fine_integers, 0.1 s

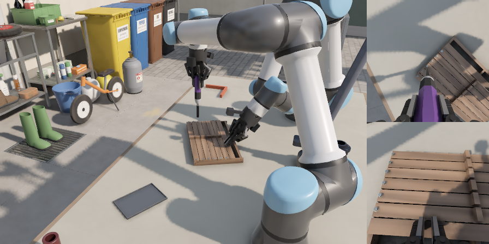R 306 9 812, 52 29 -80, 50 -87 0, 10. L 494 -136 982, 0 0 -100, -94 34 0, 27. Camera 72 1046 1454, 34 -82 -47, -93 -38 -2
30594,853,81230,-27446,-7401,-9051,974,49425,-13592,98211,18022,-25697,-1,2715

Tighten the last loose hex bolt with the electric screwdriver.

30607,856,80442,-27537,-7448,-8918,1002,49426,-13595,98452,18021,-25695,5,1736
